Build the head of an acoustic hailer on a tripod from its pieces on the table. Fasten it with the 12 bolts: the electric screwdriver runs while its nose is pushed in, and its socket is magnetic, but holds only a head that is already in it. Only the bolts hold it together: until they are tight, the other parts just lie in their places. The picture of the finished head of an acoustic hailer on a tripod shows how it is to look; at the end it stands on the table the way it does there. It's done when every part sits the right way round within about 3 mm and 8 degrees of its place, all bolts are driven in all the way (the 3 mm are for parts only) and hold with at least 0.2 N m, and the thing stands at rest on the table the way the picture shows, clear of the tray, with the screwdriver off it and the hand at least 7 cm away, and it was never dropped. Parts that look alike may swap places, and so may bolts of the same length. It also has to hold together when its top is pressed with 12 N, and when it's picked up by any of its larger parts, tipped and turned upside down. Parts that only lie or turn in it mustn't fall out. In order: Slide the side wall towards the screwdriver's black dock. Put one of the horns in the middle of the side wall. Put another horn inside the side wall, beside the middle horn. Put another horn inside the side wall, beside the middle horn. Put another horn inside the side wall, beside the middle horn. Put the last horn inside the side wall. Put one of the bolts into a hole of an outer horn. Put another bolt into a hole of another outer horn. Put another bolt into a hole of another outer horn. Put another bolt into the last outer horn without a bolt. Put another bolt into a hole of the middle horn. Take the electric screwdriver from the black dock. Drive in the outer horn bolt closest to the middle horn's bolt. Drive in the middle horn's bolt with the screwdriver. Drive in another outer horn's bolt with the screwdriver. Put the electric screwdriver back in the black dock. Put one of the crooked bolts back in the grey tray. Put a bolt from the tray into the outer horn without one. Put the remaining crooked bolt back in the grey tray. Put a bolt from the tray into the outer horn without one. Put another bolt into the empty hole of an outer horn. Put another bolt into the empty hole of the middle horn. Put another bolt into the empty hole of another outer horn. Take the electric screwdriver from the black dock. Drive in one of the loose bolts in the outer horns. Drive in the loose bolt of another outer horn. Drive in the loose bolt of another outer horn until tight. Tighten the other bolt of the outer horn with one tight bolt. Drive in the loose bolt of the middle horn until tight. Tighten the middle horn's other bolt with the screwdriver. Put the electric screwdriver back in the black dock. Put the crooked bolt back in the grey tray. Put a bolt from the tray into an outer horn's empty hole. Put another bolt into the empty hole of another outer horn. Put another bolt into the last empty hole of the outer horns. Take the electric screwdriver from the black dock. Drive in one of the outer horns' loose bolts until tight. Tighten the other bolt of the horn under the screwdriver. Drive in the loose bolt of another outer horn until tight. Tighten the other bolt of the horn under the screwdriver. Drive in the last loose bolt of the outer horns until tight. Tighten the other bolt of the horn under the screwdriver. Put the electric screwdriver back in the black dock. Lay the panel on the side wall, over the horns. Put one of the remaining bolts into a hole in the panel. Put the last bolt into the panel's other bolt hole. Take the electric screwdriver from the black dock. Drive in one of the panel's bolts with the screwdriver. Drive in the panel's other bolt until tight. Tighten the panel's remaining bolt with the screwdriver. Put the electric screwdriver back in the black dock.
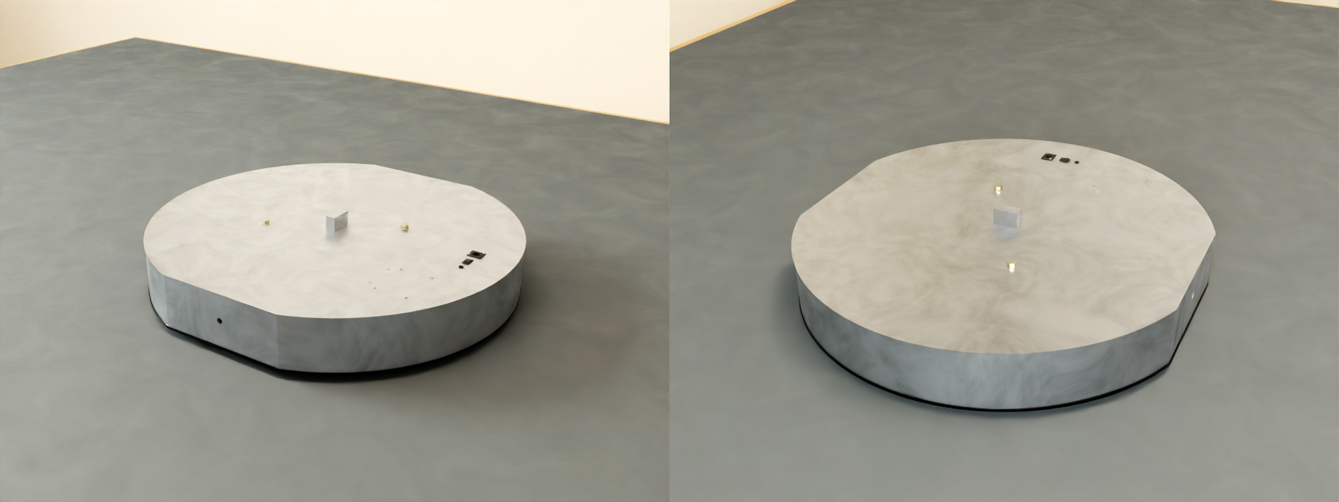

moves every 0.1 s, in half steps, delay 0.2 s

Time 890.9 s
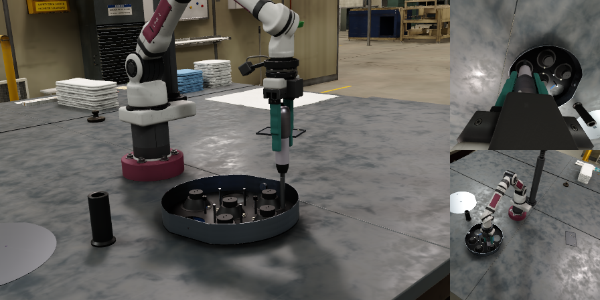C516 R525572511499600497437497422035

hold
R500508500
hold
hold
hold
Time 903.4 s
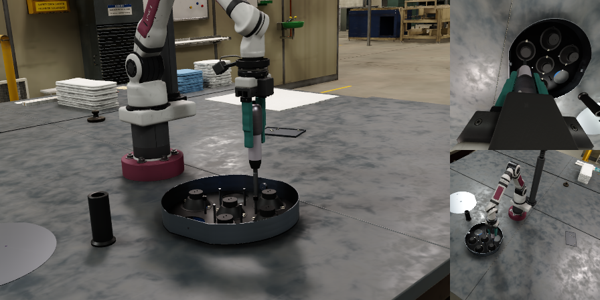C516 R511572521499600498437498422035

hold
hold
hold
hold
hold
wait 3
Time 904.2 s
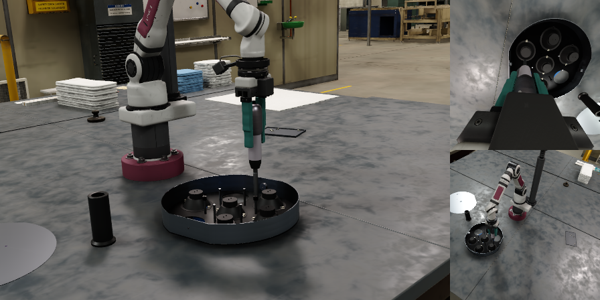C516 R511572521499600498437498422035

hold
hold
hold
hold
hold
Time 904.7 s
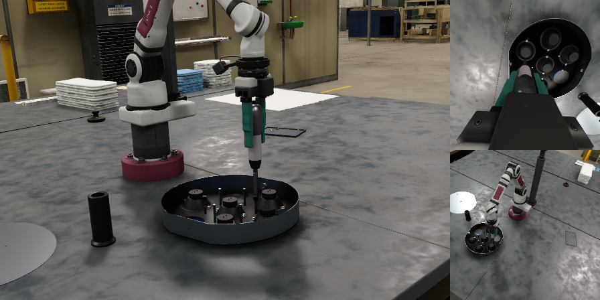C516 R511572521499600498437498422035

hold
hold
hold
hold
hold
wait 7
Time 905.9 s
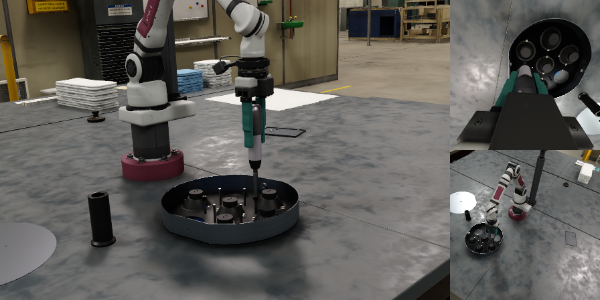C516 R511572521499600498437498422035

hold
hold
R500502500
R500498500500500500500
R500496500
R500498500
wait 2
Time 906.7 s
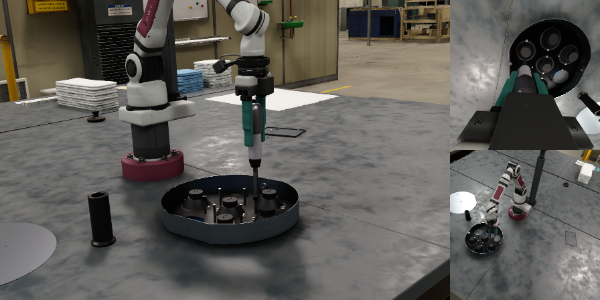C516 R511571521499600498437498422035

hold
hold
hold
hold
hold
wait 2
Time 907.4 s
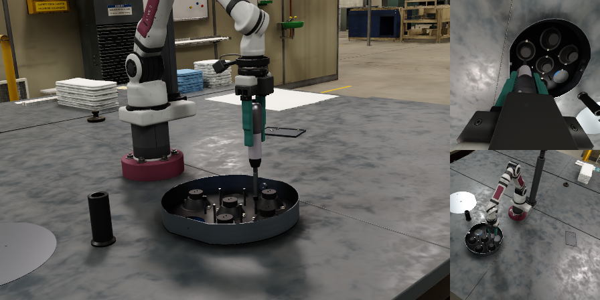C516 R511571521499600498437498422035

hold
hold
hold
hold
hold
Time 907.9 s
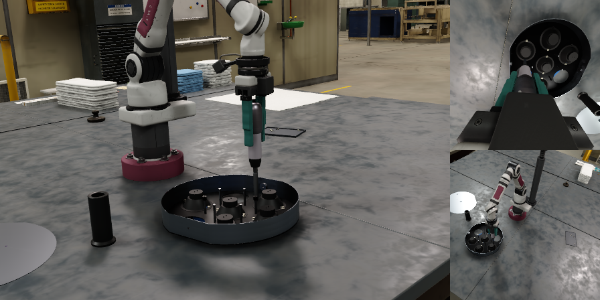C516 R511571521499600498437498422035

hold
hold
hold
hold
hold
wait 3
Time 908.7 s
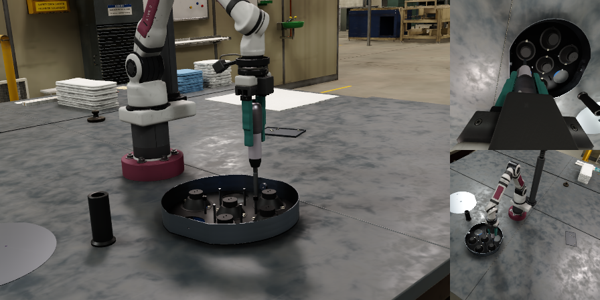C516 R511571521499600498437498422035

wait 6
R500498500
R500486500
R500468500
R498450498
R498442494
R490446471
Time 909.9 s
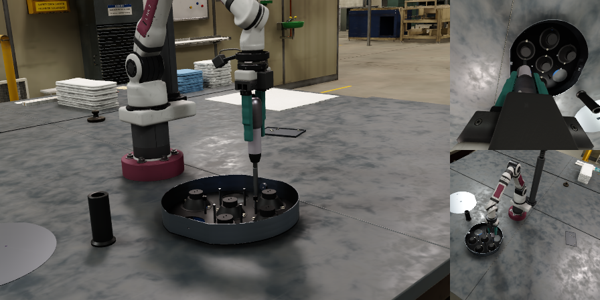C516 R511566521499600498437498422035

R482458441
R477478423
R475498419
R480516433
R487526451
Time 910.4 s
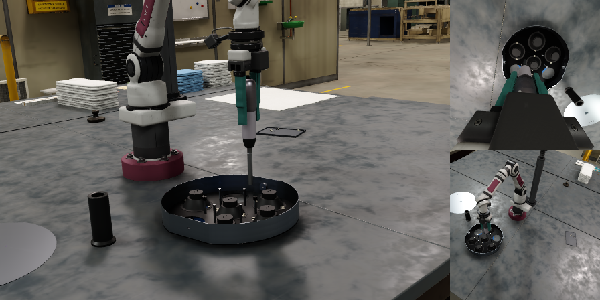C516 R506558507499600499437499422035

R492528470
R497524488
R500514498
R500506500
hold
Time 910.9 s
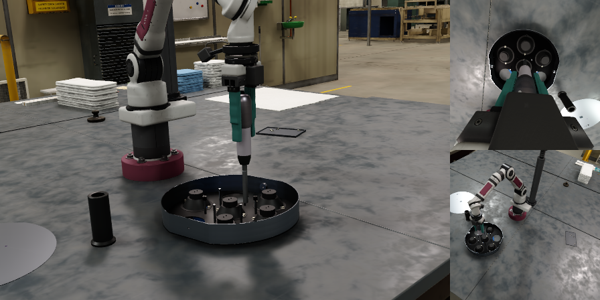C516 R505564500499600498437498422035

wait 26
R500500500
R498512502
R494530508
R493532510
R494518506
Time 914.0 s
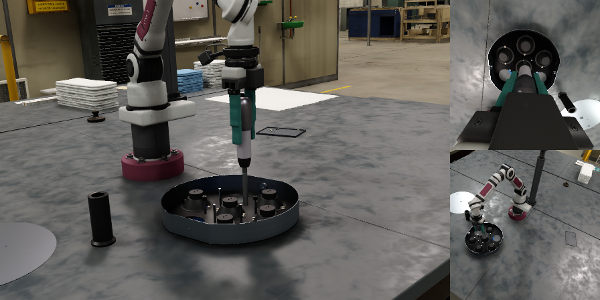C516 R504566501499600498437498422035

hold
R500498500
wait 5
R500500500
R500502500
hold
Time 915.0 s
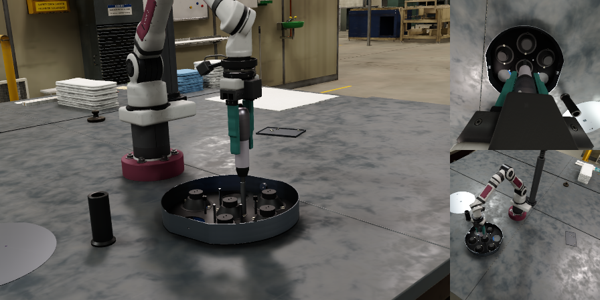C516 R503570502499600498437498422035

hold
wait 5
R500502500
R500506500
R500508500
hold
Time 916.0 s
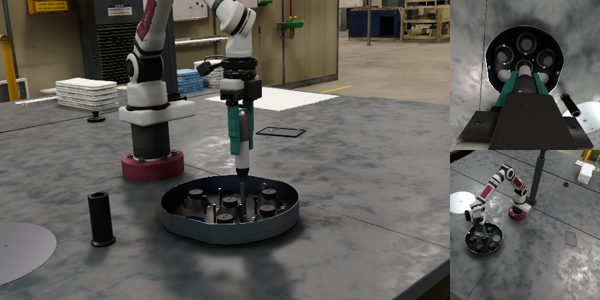C516 R503570502499600498437498422035

R500506500
hold
hold
hold
R500502500
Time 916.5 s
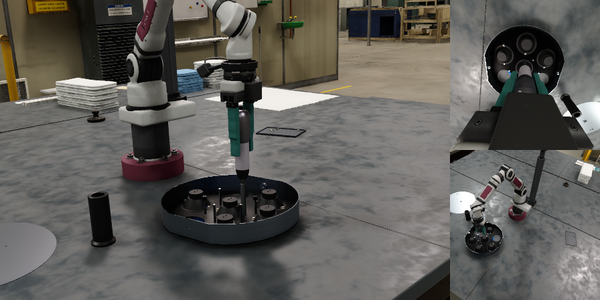C516 R503571502499600498437498422035

R500500500
R500498500
hold
hold
hold
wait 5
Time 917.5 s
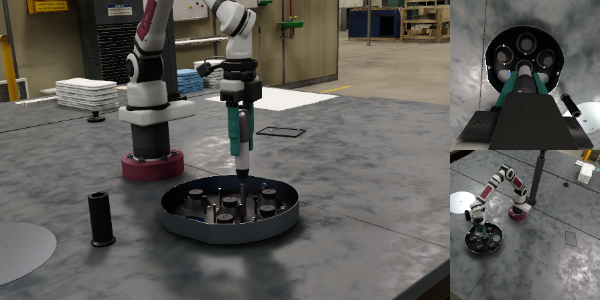C516 R503571502499600498437498422035

hold
hold
hold
hold
hold
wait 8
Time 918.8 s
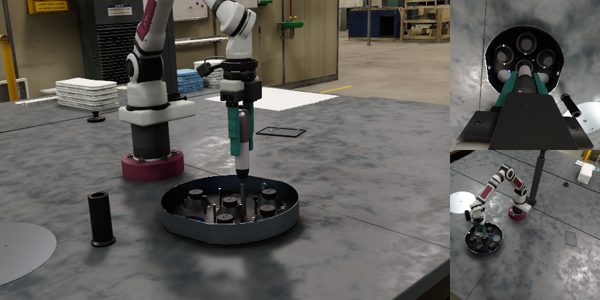C516 R503571502499600498437498422035

hold
hold
hold
hold
hold
hold
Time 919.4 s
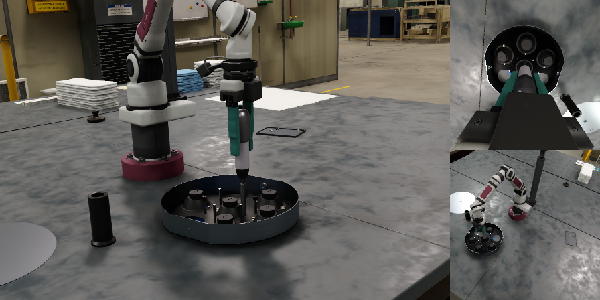C516 R503571502499600498437498422035

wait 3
R500502500
R500504500
hold
R500506500
hold
hold
R500504500
R500506500
hold
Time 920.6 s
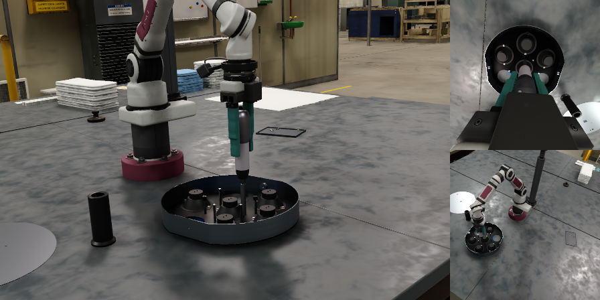C516 R503571502499600498437498422035

hold
R500506500
hold
hold
hold
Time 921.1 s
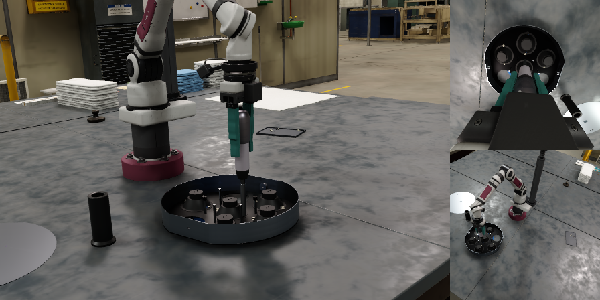C516 R503571502499600498437498422035

hold
R500506500
hold
hold
R500506500
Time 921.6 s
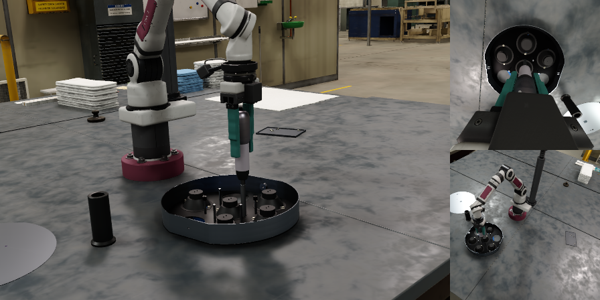C516 R503572502499600498437498422035

hold
R500506500
hold
R500506500
hold
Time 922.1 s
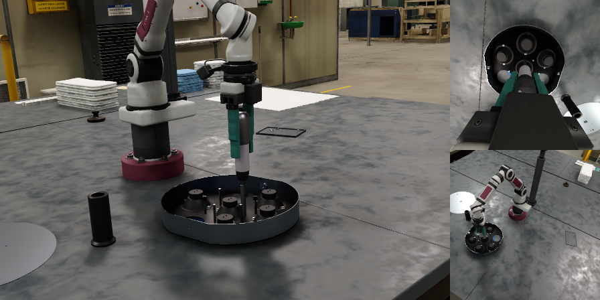C516 R503572502499600498437498422035

R500506500
R500508500
hold
R500506500
hold
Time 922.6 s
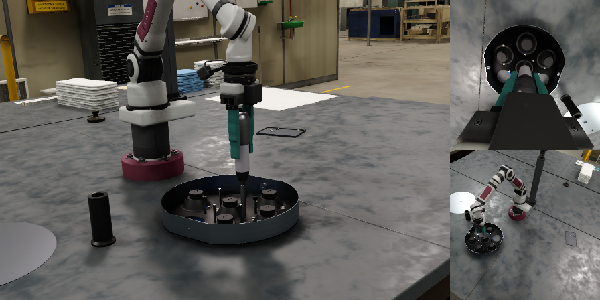C516 R503572502499600498438498422035

hold
hold
R500508500
hold
hold
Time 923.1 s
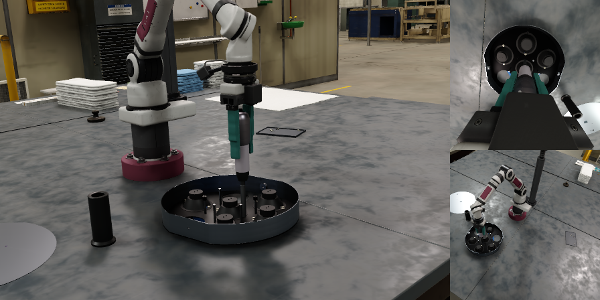C516 R503572502499600498437498422035

hold
hold
hold
hold
hold
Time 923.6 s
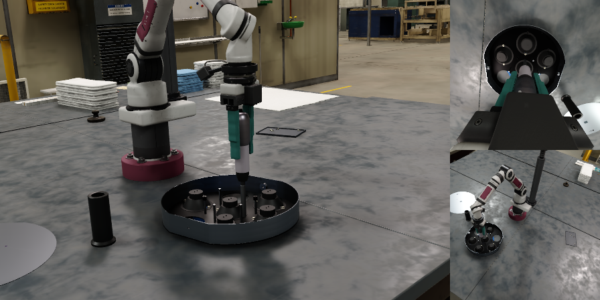C516 R503572502499600498437498422035

hold
hold
hold
hold
hold
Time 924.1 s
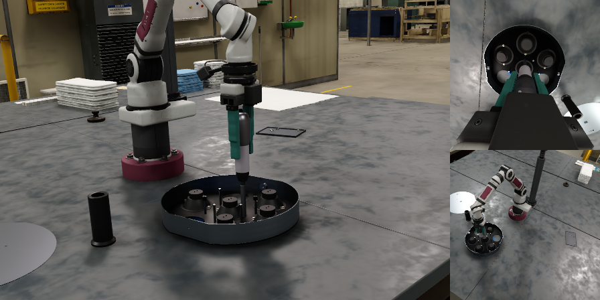C516 R503572502499600498437498422035

hold
hold
hold
hold
hold
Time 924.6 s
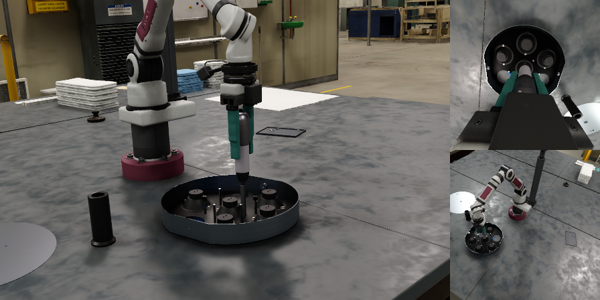C516 R503572502499600498437498422035

hold
hold
hold
hold
hold
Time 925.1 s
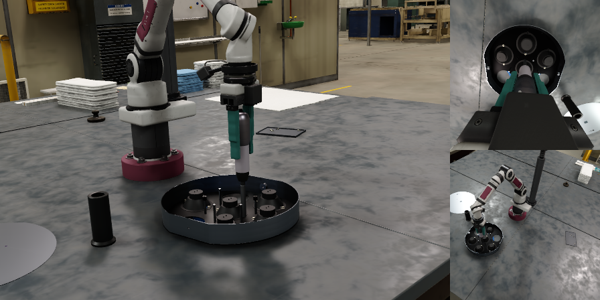C516 R503572502499600498437498422035

hold
hold
hold
hold
hold
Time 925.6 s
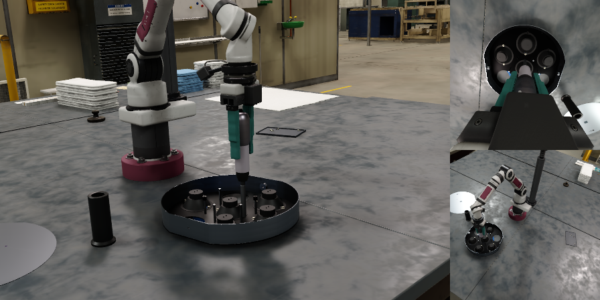C516 R503572502499600498437498422035

hold
hold
hold
hold
hold
hold
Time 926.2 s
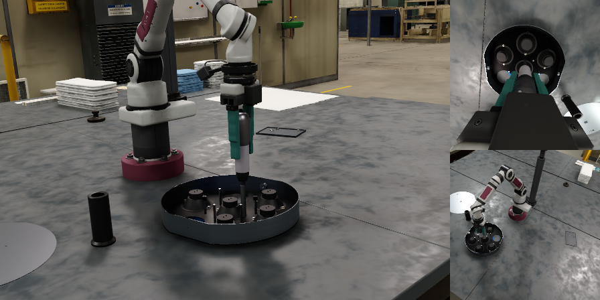C516 R503572502499600498437498422035

R500506500
R500500500
R500494500
R500496500
hold
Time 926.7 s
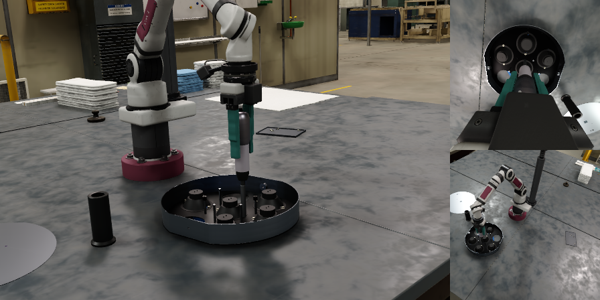C516 R503571502499600498437498422035

hold
hold
hold
hold
hold
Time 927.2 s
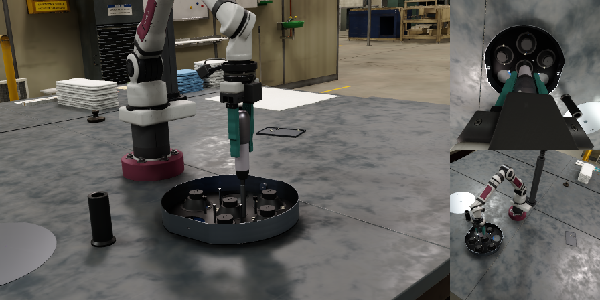C516 R503571502499600498437498422035

hold
hold
hold
hold
hold
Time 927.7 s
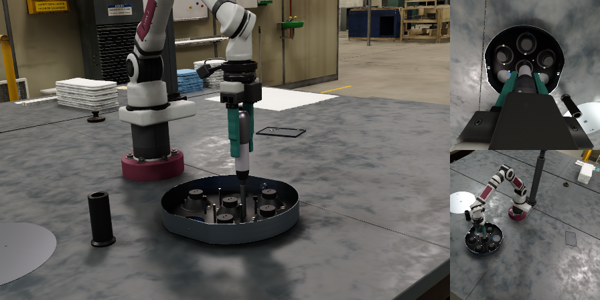C516 R503571502499600498437498422035

hold
hold
hold
hold
hold
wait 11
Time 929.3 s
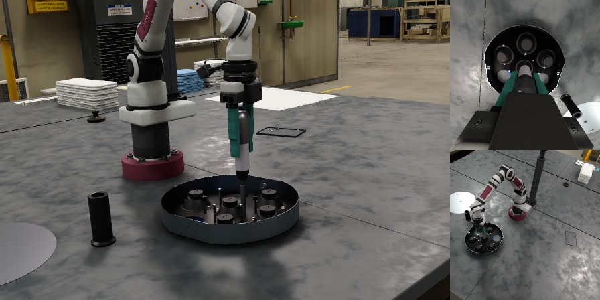C516 R503571502499600498437498422035

R500500500
R500486500
R500470500
R498452502
R494444504
R475456520
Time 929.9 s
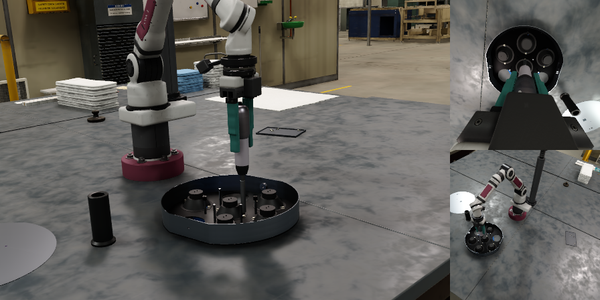C516 R503566502499600498437498422035

R450478537
R440500544
R444514541
R460524530
R479530517
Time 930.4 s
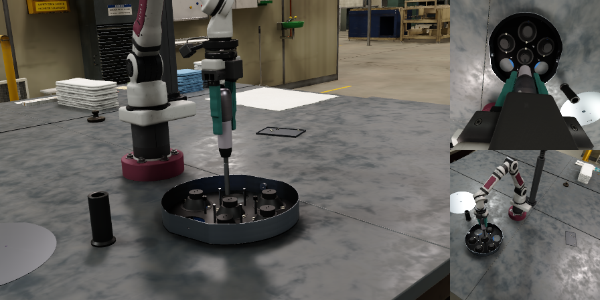C516 R492562510500600498437498422035

R492530506
R496522502
R498512502
hold
hold
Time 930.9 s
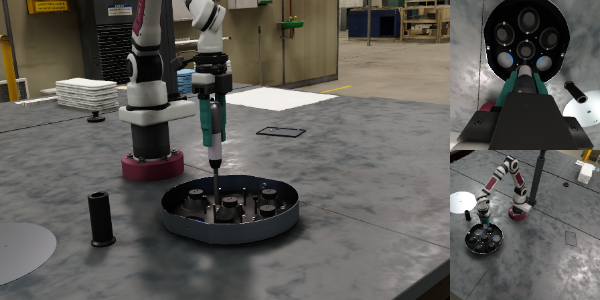C516 R489569512499600498437498422035

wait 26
R500500500
R502504498
R502506498
hold
hold
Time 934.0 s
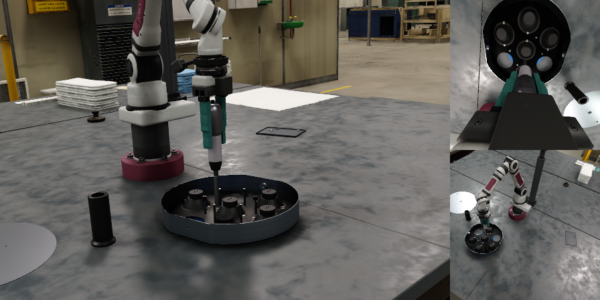C516 R490570512499600498437498422035

R500498498
hold
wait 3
R498498500502500500500
R498498498
R498498496502500498500
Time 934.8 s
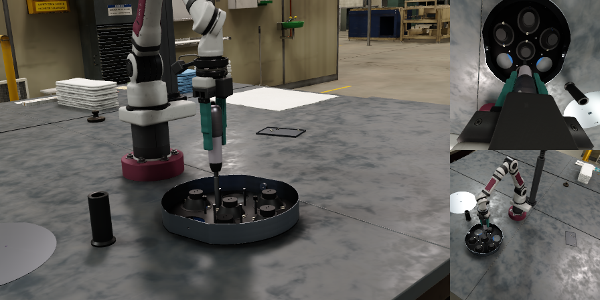C516 R490570512499600499437498422035

R498498498502500498500
hold
hold
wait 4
R500502500
R500504500
